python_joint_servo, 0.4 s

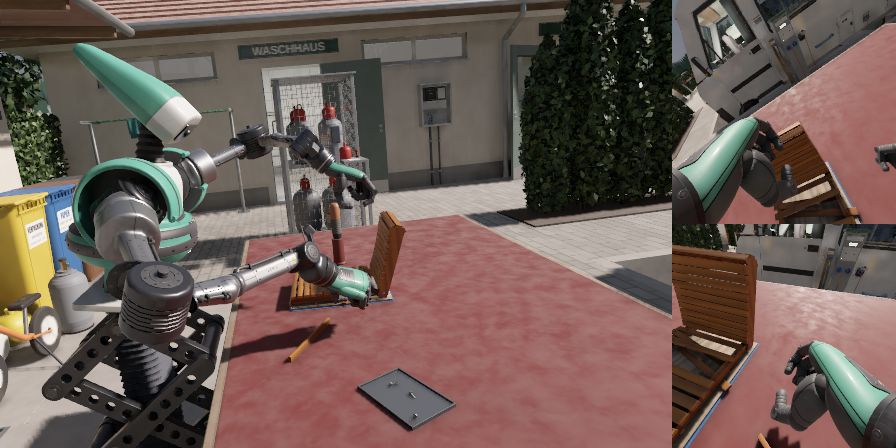R joints 48 66 -57 123 41 -43 78, 504 -132 55, 6 53 -85, 100 -9 2, 13, tips 17 27 107, 17 67 108, 6 44 74, -10 40 66, -22 40 59. L joints 121 35 -100 108 67 -66 79, 560 16 243, 10 -15 -98, -99 6 -11, 12, tips 17 -28 106, 17 -66 108, 6 -43 74, -10 -40 66, -21 -39 59. Torso joints 193. Base. Camera 358 -1144 481, 12 97 -22, 99 -14 -9
right.servo_j([0.844, 1.150, -1.000, 2.141, 0.716, -0.749, 1.368])
right.gripper.move(0.013)
right.move_thumb(0.017, 0.027, 0.107)
right.move_index(0.017, 0.067, 0.108)
right.move_middle(0.006, 0.044, 0.074)
right.move_ring(-0.010, 0.040, 0.066)
right.move_little(-0.022, 0.040, 0.059)
left.servo_j([2.115, 0.618, -1.738, 1.888, 1.165, -1.158, 1.385])
left.gripper.move(0.012)
left.move_thumb(0.017, -0.028, 0.106)
left.move_index(0.017, -0.066, 0.108)
left.move_middle(0.006, -0.043, 0.074)
left.move_ring(-0.010, -0.040, 0.066)
left.move_little(-0.021, -0.039, 0.059)
torso.move(0.193)
base.move(0.000, 0.000, 0.000)

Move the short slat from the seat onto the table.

right.servo_j([0.817, 0.932, -1.038, 2.162, 0.449, -0.920, 1.598])
right.move_index(0.017, 0.066, 0.108)
right.move_little(-0.022, 0.039, 0.059)
left.servo_j([2.118, 0.619, -1.735, 1.889, 1.167, -1.160, 1.385])
left.move_thumb(0.017, -0.027, 0.107)
left.move_little(-0.022, -0.039, 0.060)
torso.move(0.192)
